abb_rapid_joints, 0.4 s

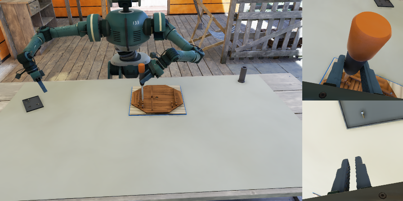R joints 4 86 -11 89 -73 74 -126, 402 -492 93, 16 34 -93, -83 -46 -31, 12. L joints 52 44 -45 102 -83 67 -37, 492 89 189, 14 -79 -60, -98 -17 0, 29. Torso joints 332. Base. Camera 1610 95 793, -83 3 -55, 5 100 -1
T_ROB_R: MoveAbsJ [3.9,86.5,-11.2,88.7,-72.7,73.9,-126.2], vmax, fine, tool0;
T_ROB_R: g_MoveTo 11.9;
T_ROB_L: MoveAbsJ [52.5,43.8,-44.7,102.0,-82.5,67.3,-37.3], vmax, fine, tool0;
T_ROB_L: g_MoveTo 29.0;
Set_torso [331.9];
Set_base [0.0,0.0,0.0];

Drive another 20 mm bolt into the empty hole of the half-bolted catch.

T_ROB_R: MoveAbsJ [19.9,77.1,-17.5,75.0,-95.1,87.1,-136.9], vmax, fine, tool0;
T_ROB_L: MoveAbsJ [52.5,43.9,-44.7,102.1,-82.5,67.3,-37.2], vmax, fine, tool0;
T_ROB_L: g_MoveTo 0.1;
